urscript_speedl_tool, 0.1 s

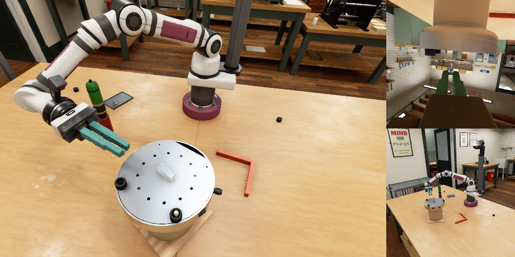R -133 317 268, 88 16 -45, 46 -1 89, 8. Camera 552, 3 69 72, 100 -5 0

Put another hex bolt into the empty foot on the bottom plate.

speedl(in_tool([-0.005, -0.094, 0.054, 0.00, 0.00, 0.00]), a=5)
rq_move(254)
